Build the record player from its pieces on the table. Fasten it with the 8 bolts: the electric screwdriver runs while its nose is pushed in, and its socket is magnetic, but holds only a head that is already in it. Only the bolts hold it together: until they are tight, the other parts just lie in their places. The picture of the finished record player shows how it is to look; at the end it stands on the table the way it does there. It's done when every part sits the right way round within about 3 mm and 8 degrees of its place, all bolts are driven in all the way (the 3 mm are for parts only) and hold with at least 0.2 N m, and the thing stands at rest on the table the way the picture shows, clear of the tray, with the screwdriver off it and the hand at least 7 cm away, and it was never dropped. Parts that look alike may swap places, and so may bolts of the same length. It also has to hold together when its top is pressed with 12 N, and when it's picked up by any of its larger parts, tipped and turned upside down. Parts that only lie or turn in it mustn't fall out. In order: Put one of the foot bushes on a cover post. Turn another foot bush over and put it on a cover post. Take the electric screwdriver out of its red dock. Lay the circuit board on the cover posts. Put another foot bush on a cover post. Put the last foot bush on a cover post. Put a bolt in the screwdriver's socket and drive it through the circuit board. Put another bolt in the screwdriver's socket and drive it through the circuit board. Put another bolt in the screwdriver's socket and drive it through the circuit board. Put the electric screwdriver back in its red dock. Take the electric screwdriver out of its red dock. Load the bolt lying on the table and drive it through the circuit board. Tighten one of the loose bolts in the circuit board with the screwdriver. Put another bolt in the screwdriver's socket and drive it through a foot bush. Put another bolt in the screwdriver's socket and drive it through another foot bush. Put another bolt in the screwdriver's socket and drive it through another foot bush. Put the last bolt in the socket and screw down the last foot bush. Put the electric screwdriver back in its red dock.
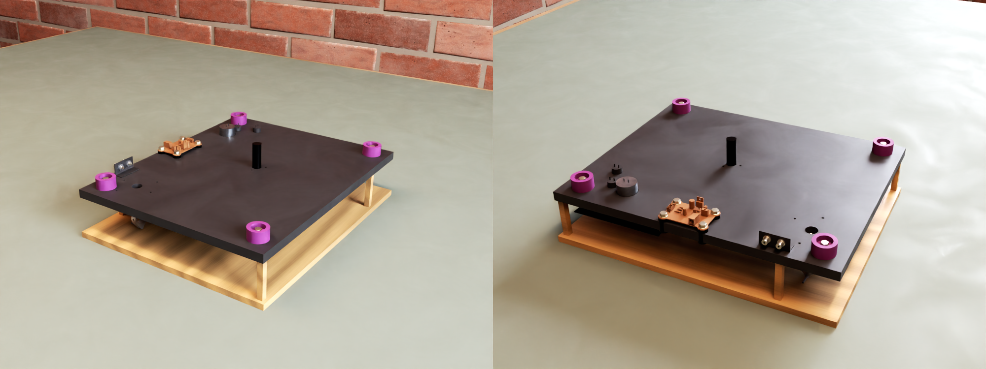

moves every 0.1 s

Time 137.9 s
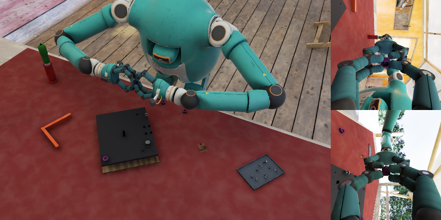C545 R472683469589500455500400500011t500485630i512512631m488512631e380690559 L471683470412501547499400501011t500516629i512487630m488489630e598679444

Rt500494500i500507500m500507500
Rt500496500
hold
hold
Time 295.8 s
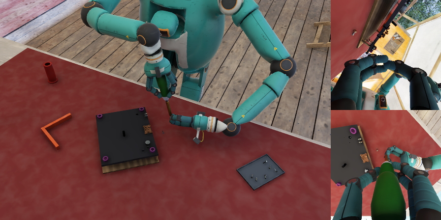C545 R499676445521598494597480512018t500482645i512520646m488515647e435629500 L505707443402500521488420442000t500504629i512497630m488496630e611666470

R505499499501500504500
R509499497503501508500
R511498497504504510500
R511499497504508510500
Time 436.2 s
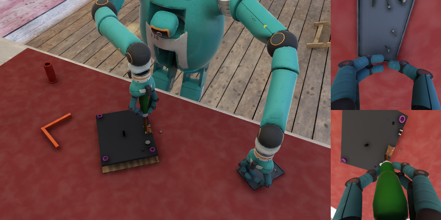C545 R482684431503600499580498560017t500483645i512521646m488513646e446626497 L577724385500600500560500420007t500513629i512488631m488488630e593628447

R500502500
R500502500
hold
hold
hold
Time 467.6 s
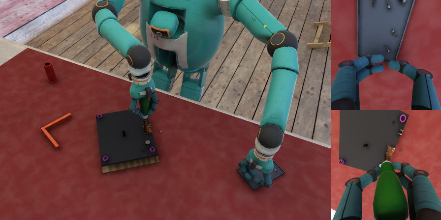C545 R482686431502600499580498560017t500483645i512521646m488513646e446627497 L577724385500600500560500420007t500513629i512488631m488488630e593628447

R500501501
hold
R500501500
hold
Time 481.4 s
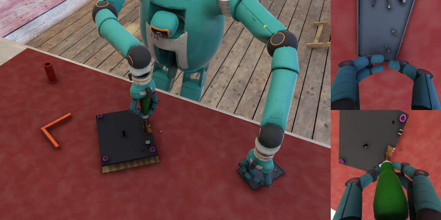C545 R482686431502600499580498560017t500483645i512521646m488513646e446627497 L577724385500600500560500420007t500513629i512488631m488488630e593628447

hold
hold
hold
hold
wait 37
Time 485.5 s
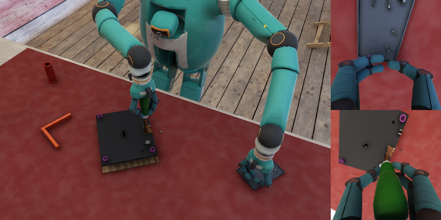C545 R482686431502600499580498560017t500483645i512521646m488513646e446627497 L577724385500600500560500420007t500513629i512488631m488488630e593628447

R500501500 L501501501500499500500
R499504500 L506503505500495500500
R499508501 L512506509500490500500
R500508501 L514509511500488500500
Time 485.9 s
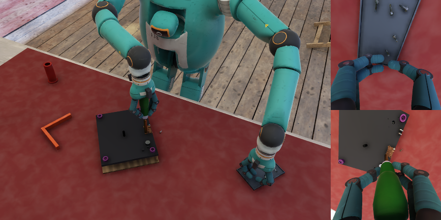C545 R482687431503600499580498560017t500483645i512521646m488513646e445628498 L579725387500600500566500425007t500513629i512488631m488488630e596627448

L513509511500489500500
R499505500 L507508506
R499505500m500490496 L502506502500498500500
R499506500 L499505500
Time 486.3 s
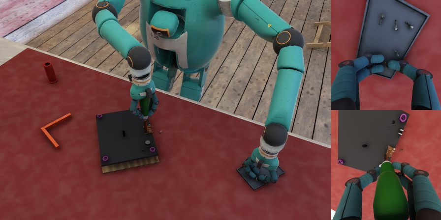C545 R482687431503600499580498560017t500483645i512521646m488513646e445628498 L583729390500600500574500432007t500513629i512488631m488488630e598628450

L499505499
hold
hold
Lt500495500i500504500m500504500
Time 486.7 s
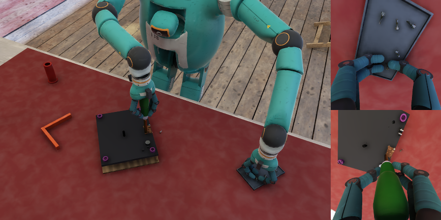C545 R482687431503600499580498560017t500483645i512521646m488513646e445628498 L583730390500600500574500432007t500513629i512488630m488489630e598629449

Li500505500
R500506500 Lt500495500m500505500
Lt500496500i500505500m500504500
Lt500501500i500501500m500501500
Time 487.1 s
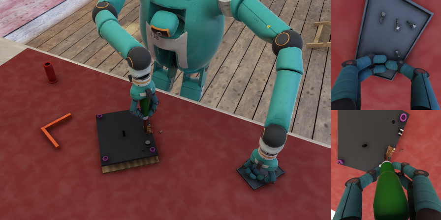C545 R482688431503600499580498560017t500483645i512521646m488513646e445628498 L583730390500600500574500432000t500507629i512493630m488493630e598629449

R500506500 Lt500497498i500503499m500503499
Lt500494496i500505497m500505497
Lt500493496i500506497m500506497
R500506501 Lt500495497i500504498m500504498
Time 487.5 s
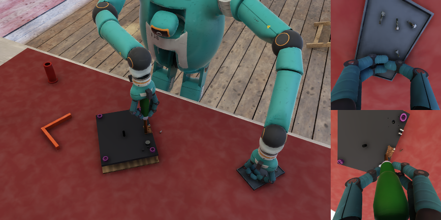C545 R482688431503600499580499560017t500483645i512521646m488513646e446628497 L583730390500600500574500432000t500505628i512497629m488496629e598629449

R499506501 Lt500498499i500501500m500502500
Lt500499500i500500501m500501501
R499506500 Lm500501500
hold
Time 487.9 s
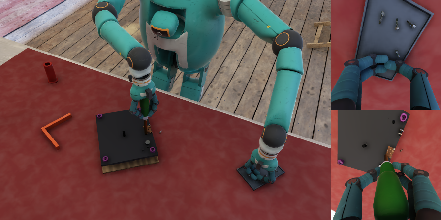C545 R482688431503600499580499560017t500483645i512521646m488513646e445628498 L583730390500600500574500432000t500505628i512496630m488496630e598629449

R500506500 L500499499t500498499i500501499
L500497499
R499506500 L500495500
L501493500
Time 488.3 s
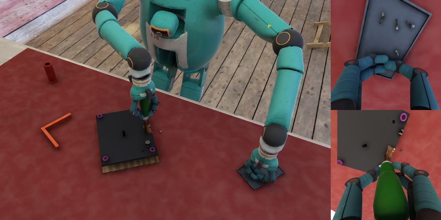C545 R482688431503600499580499560017t500483645i512521646m488513646e445629498 L583729390500600500574500432000t500505628i512496630m488496630e598628450

hold
R499507501
hold
R499507500
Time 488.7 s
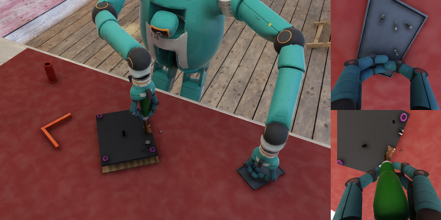C545 R482688431503600499580499560017t500483645i512521646m488513646e445629498 L583727390500600500574500432000t500505628i512496630m488496630e599627450

hold
Ri500476490
hold
hold
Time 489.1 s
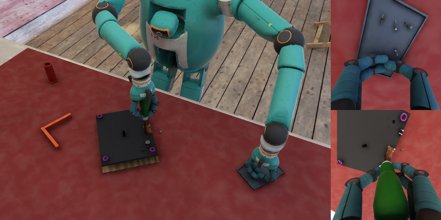C545 R482688431503600499580498560017t500483645i512521646m488513646e445629498 L583727390500600500574500432000t500505628i512496630m488496630e599627450

hold
hold
Ri500478490
Ri500476490
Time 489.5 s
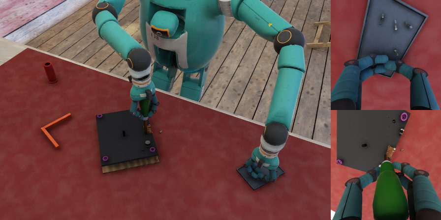C545 R482689431503600499580498560017t500483645i512521646m488513646e445629498 L583727390500600500574500432000t500505628i512496630m488496630e599627450

hold
hold
hold
hold
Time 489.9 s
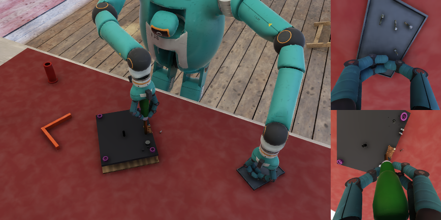C545 R482689431503600499580498560017t500483645i512521646m488513646e445629498 L583727390500600500574500432000t500505628i512496630m488496630e599627450

hold
hold
hold
hold
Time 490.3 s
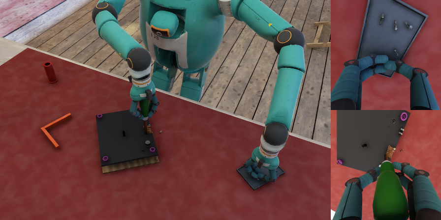C545 R482689431503600499580498560017t500483645i512521646m488513646e445629498 L583727390500600500574500432000t500505628i512496630m488496630e599627450

R499504501
R499501501
R499498500501497501500
R499498500500492501500
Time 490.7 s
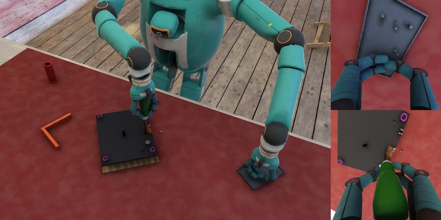C545 R482687431503600499579499561017t500483645i512521646m488513646e445628497 L583727390500600500574500432000t500505628i512496630m488496630e599627450

R499499501500492500500
R499499500501499500500
R499496500501503501500
R500492501500502501500
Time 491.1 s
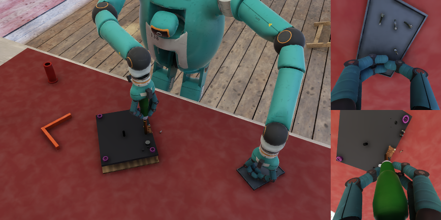C545 R482687431503600499576498565017t500483645i512521646m488513646e445628497 L583727390500600500574500432000t500505628i512496630m488496630e599627450

R499491501
hold
hold
L500501500
